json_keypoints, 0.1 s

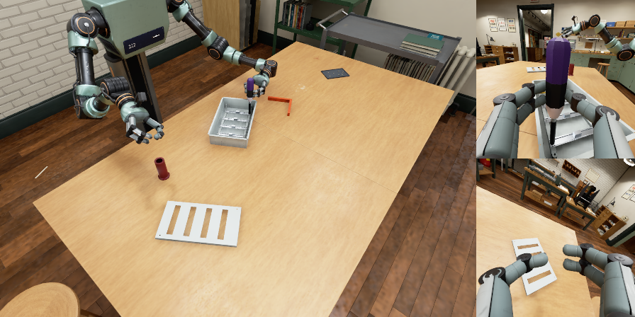R 701 -400 305, 92 -14 -36, 6 -87 49, 20, tips 0 -19 129, 12 18 131, -12 18 131. L 607 210 138, 21 -98 -4, -98 -21 1, 24, tips 0 21 145, 12 -20 146, -12 -20 146. Base. Camera 1311 -708 877, -45 52 -72, 76 65 -1
{"right": {"points": [590.1, -382.9, 348.2, 699.7, -382.6, 295.4, 702.0, -417.0, 314.7], "thumb": [0.0, -19.1, 129.0], "index": [11.5, 17.6, 130.8], "middle": [-11.5, 17.5, 130.8]}, "left": {"points": [582.2, 327.0, 143.8, 585.7, 205.2, 138.6, 628.9, 214.4, 138.3], "thumb": [0.0, 20.9, 145.4], "index": [11.5, -20.2, 146.3], "middle": [-11.5, -20.4, 146.2]}, "base": [0.0, 0.0, 0.000]}

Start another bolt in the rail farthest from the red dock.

{"right": {"points": [590.0, -383.0, 348.2, 699.6, -382.6, 295.5, 701.9, -417.0, 314.7], "thumb": [0.0, -18.4, 129.0], "index": [11.5, 17.2, 130.7], "middle": [-11.5, 17.2, 130.8]}, "left": {"points": [581.9, 327.2, 141.1, 592.7, 206.9, 135.9, 621.3, 213.0, 135.7], "thumb": [0.0, -2.0, 135.4], "index": [11.5, -1.2, 139.2], "middle": [-11.5, -2.3, 140.0]}}
